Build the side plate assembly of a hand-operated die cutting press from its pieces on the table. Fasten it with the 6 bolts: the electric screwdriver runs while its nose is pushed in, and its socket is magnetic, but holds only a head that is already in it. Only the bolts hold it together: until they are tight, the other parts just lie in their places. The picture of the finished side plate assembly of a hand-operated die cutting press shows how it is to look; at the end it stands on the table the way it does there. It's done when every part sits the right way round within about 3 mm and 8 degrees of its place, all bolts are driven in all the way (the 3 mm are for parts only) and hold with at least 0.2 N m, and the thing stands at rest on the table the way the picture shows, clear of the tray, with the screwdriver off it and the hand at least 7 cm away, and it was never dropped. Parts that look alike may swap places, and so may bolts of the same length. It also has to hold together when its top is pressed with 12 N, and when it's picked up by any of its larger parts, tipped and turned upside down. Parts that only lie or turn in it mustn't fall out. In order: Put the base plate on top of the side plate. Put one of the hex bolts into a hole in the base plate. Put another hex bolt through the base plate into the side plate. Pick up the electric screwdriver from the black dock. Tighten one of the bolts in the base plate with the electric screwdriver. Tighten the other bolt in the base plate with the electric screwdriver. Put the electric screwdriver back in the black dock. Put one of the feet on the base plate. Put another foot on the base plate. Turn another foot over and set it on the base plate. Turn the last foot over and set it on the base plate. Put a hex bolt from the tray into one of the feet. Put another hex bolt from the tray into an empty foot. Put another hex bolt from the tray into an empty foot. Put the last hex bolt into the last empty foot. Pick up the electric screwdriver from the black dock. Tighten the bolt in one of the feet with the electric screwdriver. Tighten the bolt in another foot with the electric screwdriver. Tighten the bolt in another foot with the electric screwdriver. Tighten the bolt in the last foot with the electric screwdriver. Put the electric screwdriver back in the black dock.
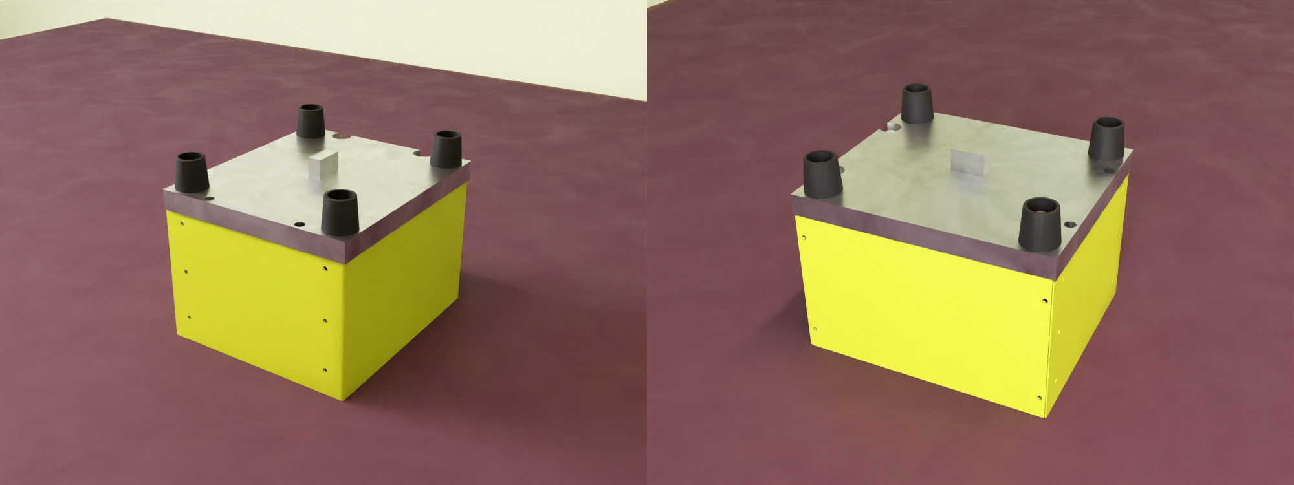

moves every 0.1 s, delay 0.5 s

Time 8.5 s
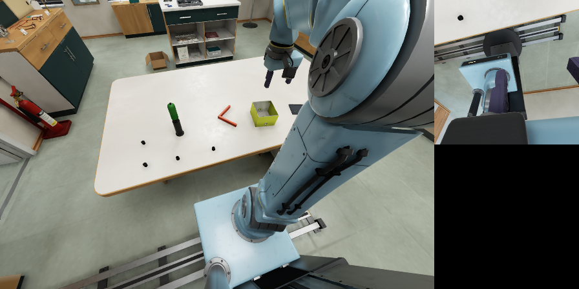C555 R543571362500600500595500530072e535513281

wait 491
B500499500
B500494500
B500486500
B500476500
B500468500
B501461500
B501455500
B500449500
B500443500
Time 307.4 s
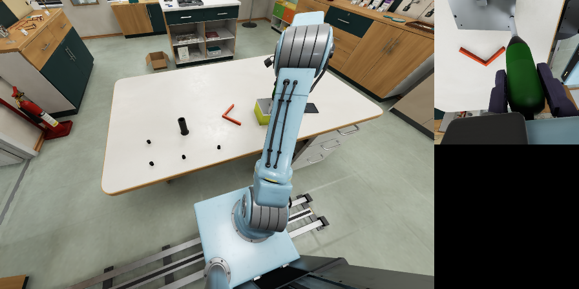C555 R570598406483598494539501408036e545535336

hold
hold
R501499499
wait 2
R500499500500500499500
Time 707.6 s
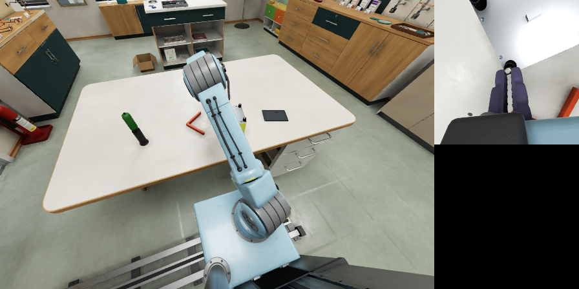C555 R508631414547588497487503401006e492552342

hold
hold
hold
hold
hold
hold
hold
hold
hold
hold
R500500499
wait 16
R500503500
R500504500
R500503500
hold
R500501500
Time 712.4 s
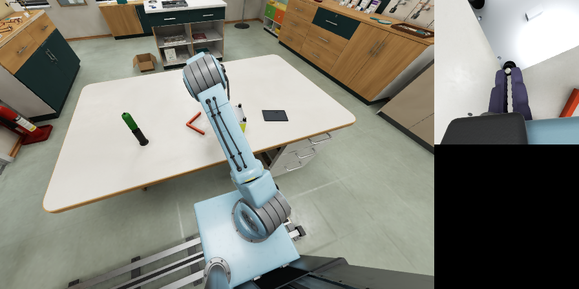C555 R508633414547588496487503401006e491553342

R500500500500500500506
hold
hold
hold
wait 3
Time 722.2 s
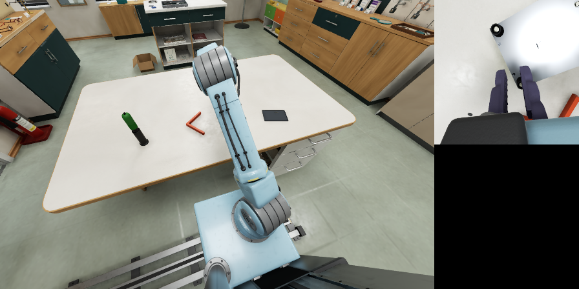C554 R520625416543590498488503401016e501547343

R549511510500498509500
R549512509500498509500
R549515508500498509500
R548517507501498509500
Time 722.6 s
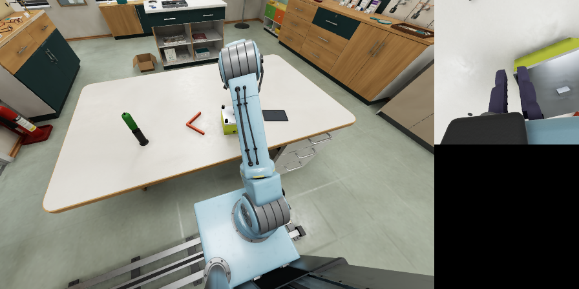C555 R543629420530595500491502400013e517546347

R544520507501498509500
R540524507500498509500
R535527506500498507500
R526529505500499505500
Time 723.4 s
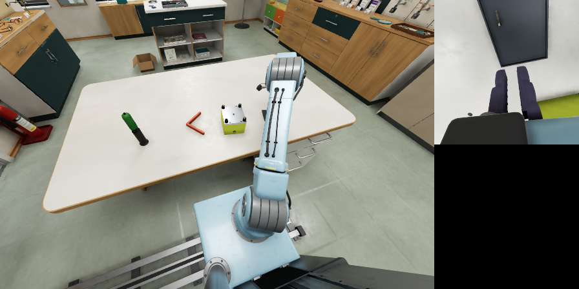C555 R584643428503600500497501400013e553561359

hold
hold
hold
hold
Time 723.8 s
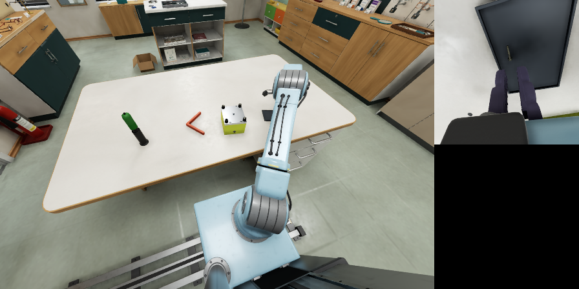C555 R592655430498600500498500400013e561571362

hold
hold
hold
hold
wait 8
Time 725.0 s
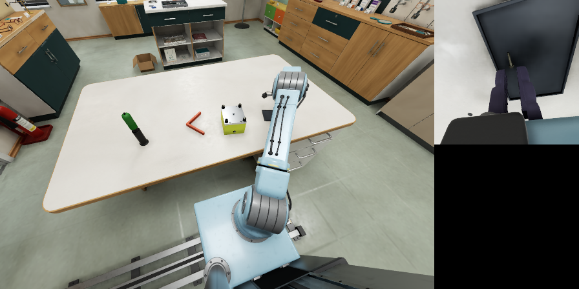C555 R593657430498600500497500400013e562572363

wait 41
R501502499
R501504499
R501504500
R500503500500499501500
R500502498500496501500
R500501497500493500500
R499500496500491500500e505495496
R499500496500492500500
R500500498500495500500
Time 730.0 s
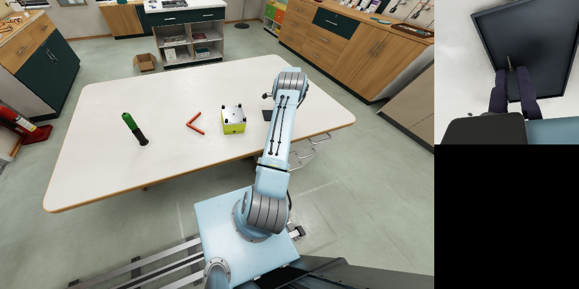C555 R593658430498600500497500400013e562573363

hold
hold
hold
hold
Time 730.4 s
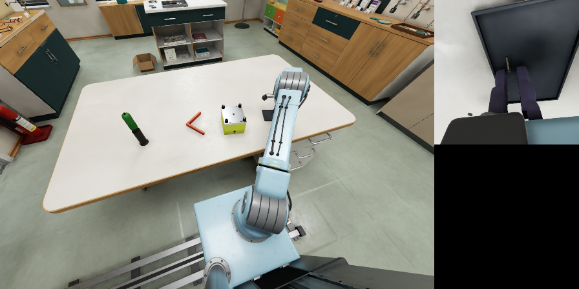C555 R593659429498600500507500400013e563572362

hold
hold
hold
hold
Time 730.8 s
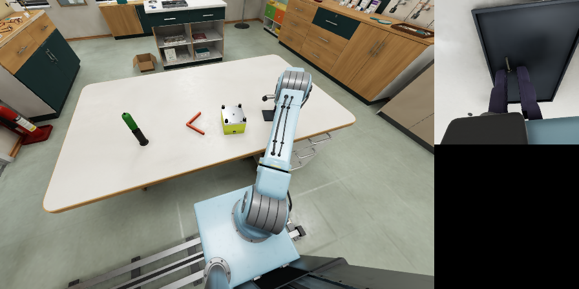C555 R593659428498600500512500401013e564571362

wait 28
R500500501
R501500502
R501500502
hold
R499501500
R499503500
R500503500
R501502500
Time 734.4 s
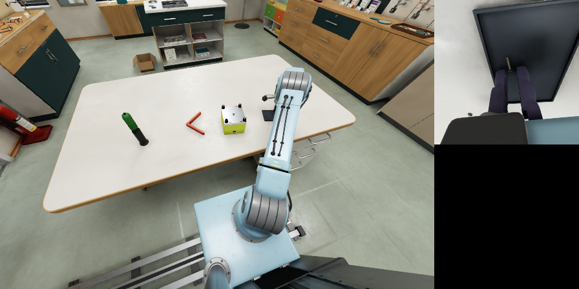C555 R593659429498600500511500401013e564572362

R501501499
R500501497
R500500498500500500487
hold
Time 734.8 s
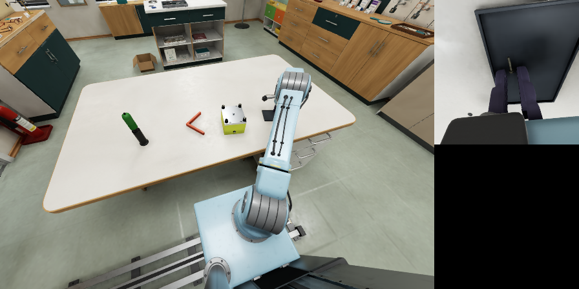C555 R593660429498600500511500401013e564572362

hold
hold
hold
hold
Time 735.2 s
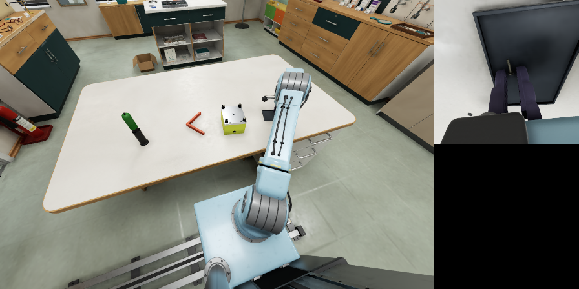C555 R593660428498600500511500401013e564572362

hold
hold
hold
hold
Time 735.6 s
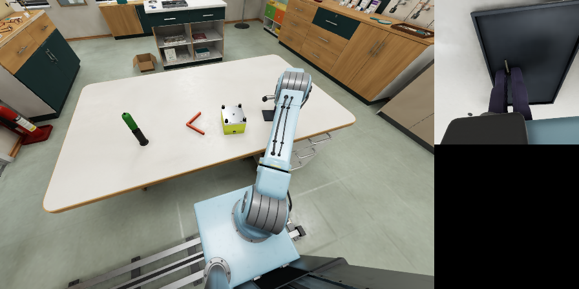C555 R593660428498600500511500401006e564572362

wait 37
R500495499
R499487499500499500500
R495479497500495502500
R489474494499490505500
R486474492498486507500
R486480493498484508500
R487485494497483509500
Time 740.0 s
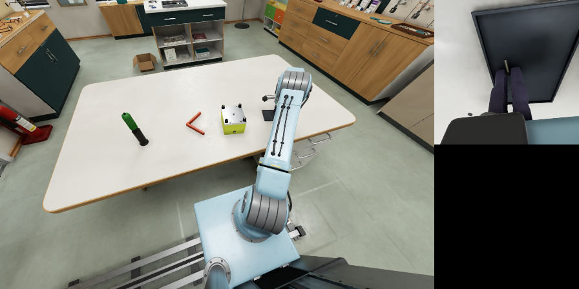C555 R593658428498600500512500401006e564571362

R487487492497483508500
R486489492496483508500
R484490493495483508500
R484491493495483507500
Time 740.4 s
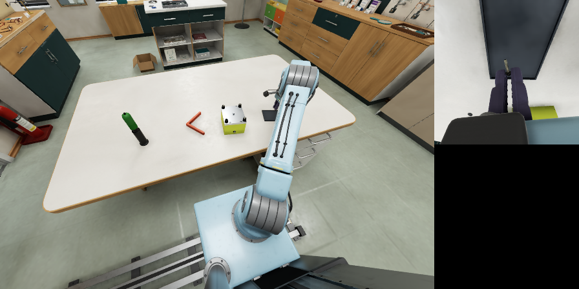C555 R588648425490600498528500404006e564565358

R486491492495484507500
R485491493494483507500
R485494492494483506500
R484494492494483506500
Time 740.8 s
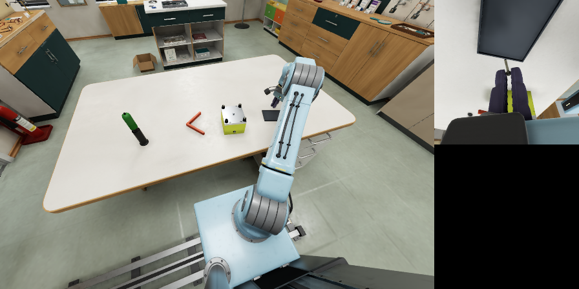C555 R582642422480597488552501415006e566563356

R485492492493483505500
R484492492493483505500
R483492492492483504500
R485493492492483504500
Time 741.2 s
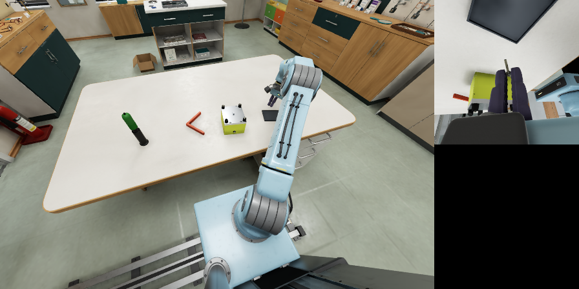C555 R575638419475593475572501431006e566565357

R485494492492483503500
R486493491492483503500
R484493492492483502500
R485495492492484502500
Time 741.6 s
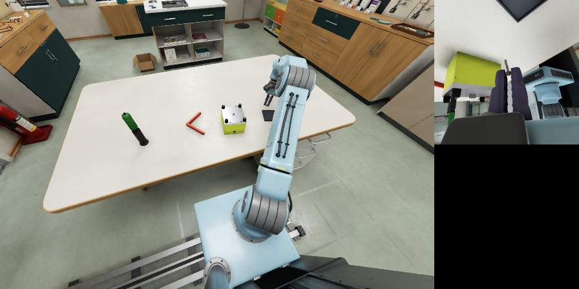C555 R569635415476588459588501452006e563567360

R484495491491483501500
R484495491491483500500
R484495491491483500500
R485495490491483500500
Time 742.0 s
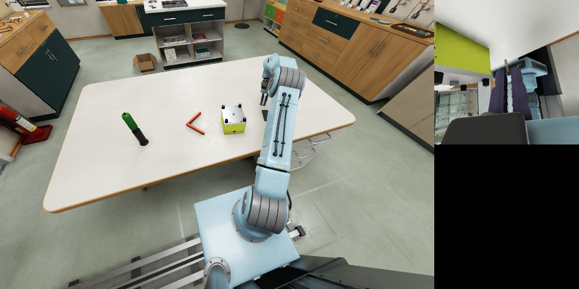C555 R562632412485581444597501476006e558569362

R484495490491483499500
R484495491492483498500
R485496492492483498500
R485495491492483497500
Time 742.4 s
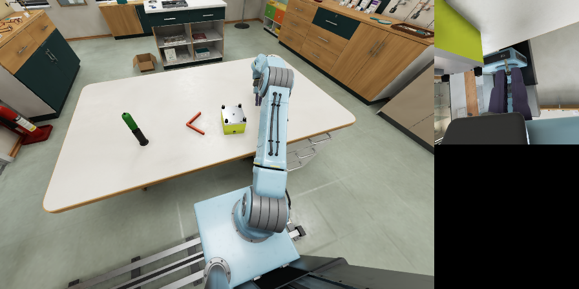C555 R555630408500573432600501501006e550570364

R485495491492483497500
R485495492492483496500
R486495492492483496500
R485494492493483496500
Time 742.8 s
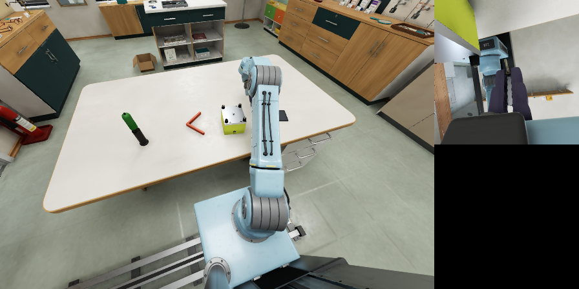C555 R548628404520564426596501527006e539568365

R486494492494483495500e480493492
R486495492493483494500
R485494492493482494500
R485494492494483494500
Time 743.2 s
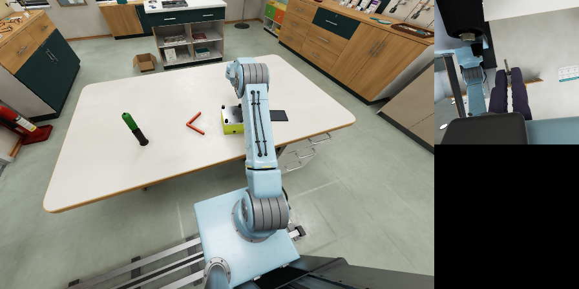C555 R541625400543553427586501551006e528566363

R485495491495483493500
R485495491495483493500
R484496492496483493500e484491490
R484497492496483492500
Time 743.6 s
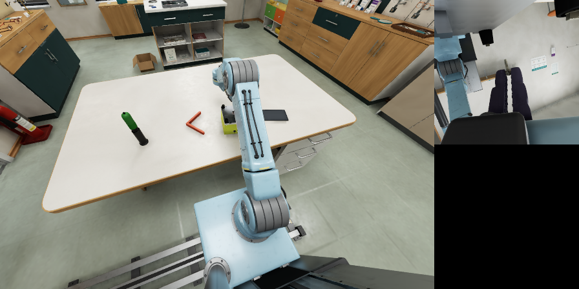C555 R535622396564541436570502571006e519562360

R484498491497483492500
R482499491497483492500
R480500490498483492500
R478505489498485493500
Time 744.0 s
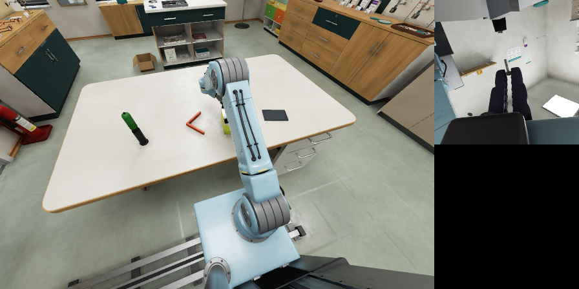C555 R529620392583529452549502587006e509558355

R479511489499489494500
R485515492499493496500e489509501
R493514496
R499510499500499500500
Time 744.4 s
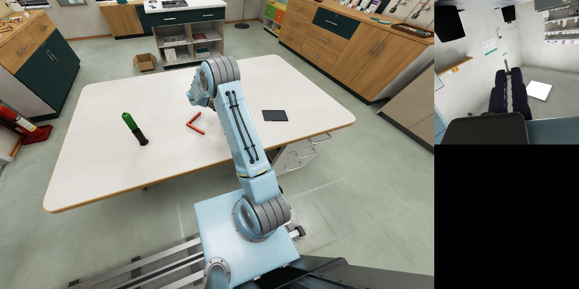C555 R521620389595516475525502597006e502555350

hold
R500501500
hold
hold
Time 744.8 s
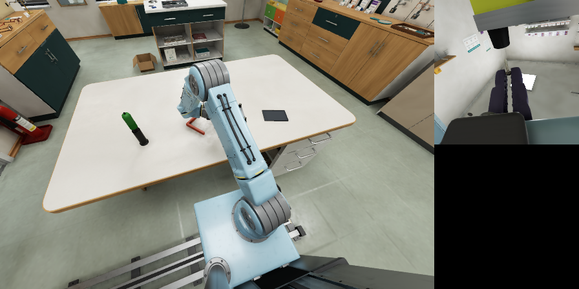C555 R513624384599509490510502599006e494557347

hold
hold
hold
hold
hold
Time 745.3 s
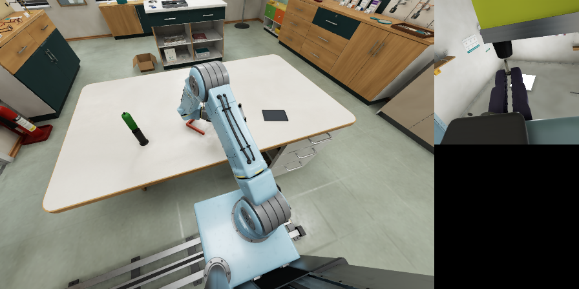C555 R513626384599509490510502600006e494559349

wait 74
R499501501
R499503501
R500505500
R500506500
R500505500
R500504500
hold
hold
hold
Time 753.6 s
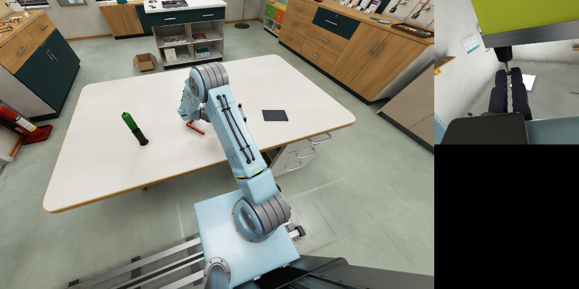C555 R513628385599509490510502599006e494559349

hold
hold
hold
hold
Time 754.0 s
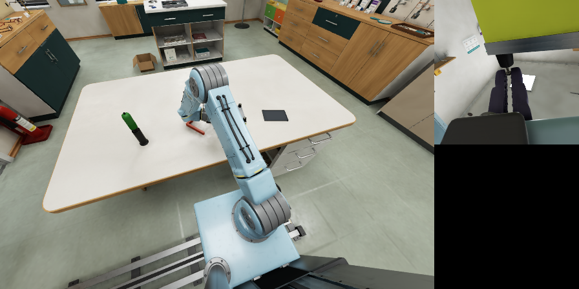C555 R513629385599509490510502600006e494561350

hold
hold
hold
hold
hold
hold
hold
hold
hold
R499500501
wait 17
R500501500
R500503500
R500503500
hold
R500501499
R500501499
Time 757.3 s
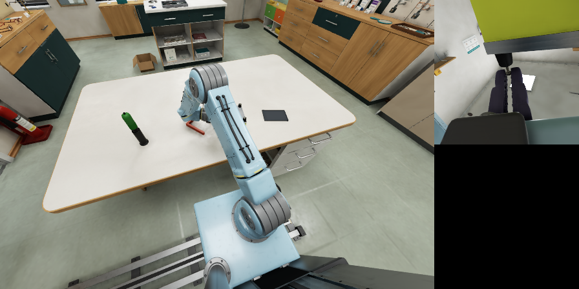C555 R513629385599509490510502600006e493561350

R500501500
R500501501
R500501501
hold
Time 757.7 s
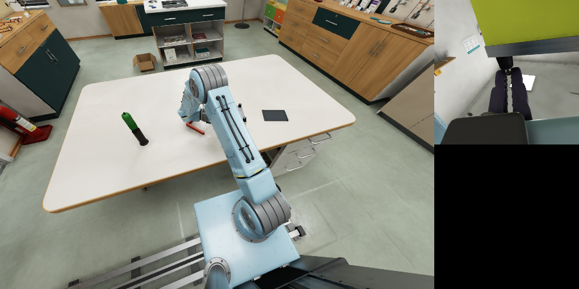C555 R513630385599509490510502600006e493561350

hold
hold
hold
hold
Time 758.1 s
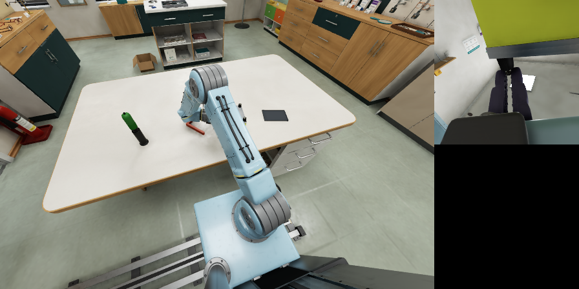C555 R513630385599509490510502600006e493562351

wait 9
R500500499
hold
R500500499
R500500499500500500515
R500500500500500500506
hold
hold
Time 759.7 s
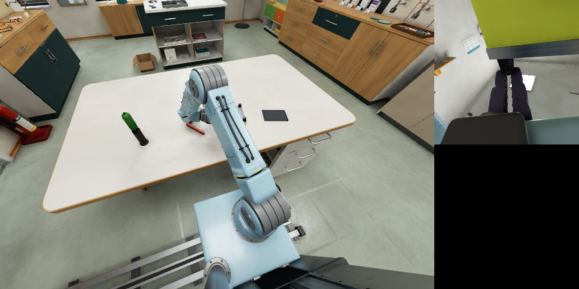C555 R513631385599509490510502600006e493562351

hold
hold
hold
hold
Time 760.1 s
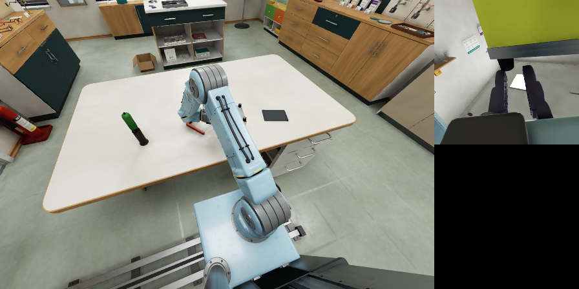C555 R513631385599509490510502600012e493562350

hold
hold
hold
hold
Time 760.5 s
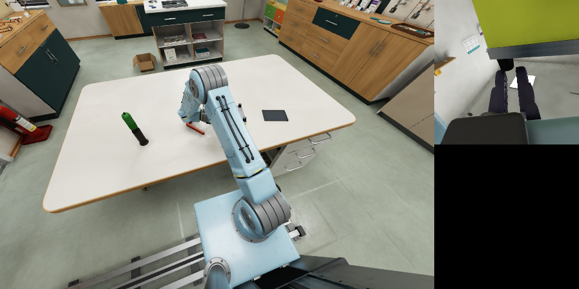C555 R513631385599509490510502600012e493562351

hold
hold
hold
hold
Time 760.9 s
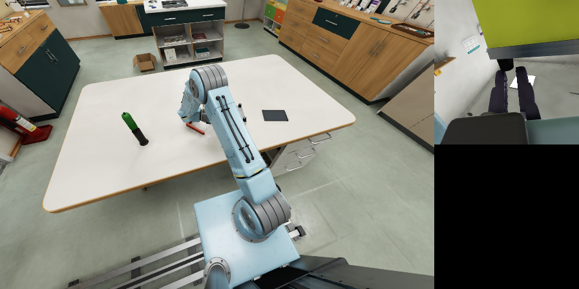C555 R513631385599509490510502600012e493562351

hold
hold
hold
hold
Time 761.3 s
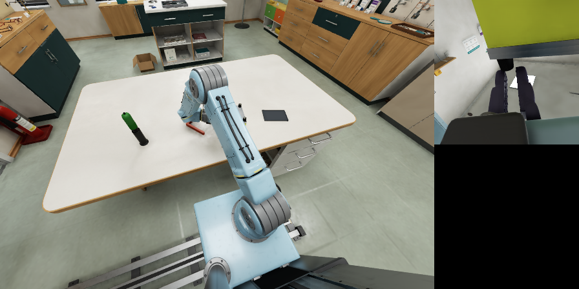C555 R513631385599509490510502600012e493562351

hold
hold
hold
hold
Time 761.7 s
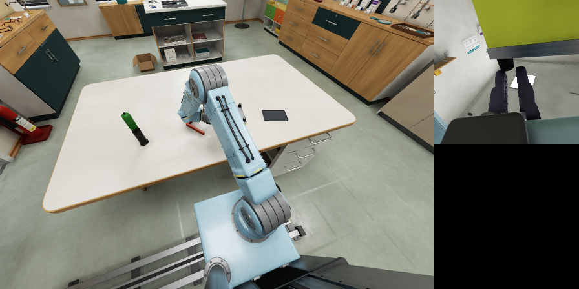C555 R513631385599509490510502600012e493562351

hold
hold
hold
hold
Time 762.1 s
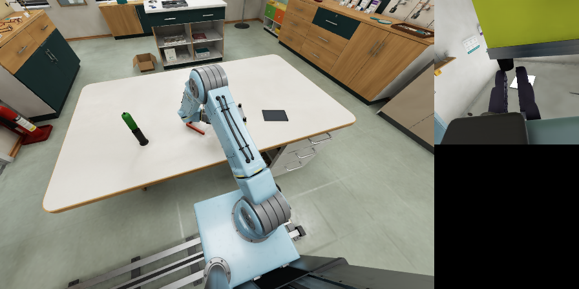C555 R513631385599509490510502600012e493562351

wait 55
R500497499
R499490498
R491484496500500501500
R478482495500500504500
R467483494501500507534e492489486
R458485492502500512500
R453488491502500515500
